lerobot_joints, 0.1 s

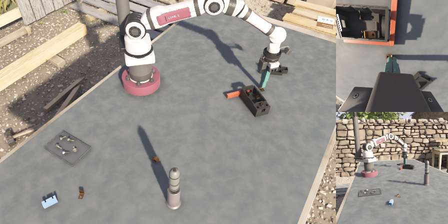R joints 14 65 57 -20 69 141, 522 -135 28, 0 -2 -100, -12 99 -2, 0. Camera -66 -1007 880, 13 67 -73, 98 -18 0
{"j1.pos": 14.2, "j2.pos": 64.6, "j3.pos": 57.1, "j4.pos": -19.6, "j5.pos": 68.5, "j6.pos": 141.0, "grip.pos": 0}

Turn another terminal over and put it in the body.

{"j1.pos": 14.5, "j2.pos": 62.8, "j3.pos": 57.9, "j4.pos": -20.3, "j5.pos": 68.9, "j6.pos": 136.0, "grip.pos": 0}
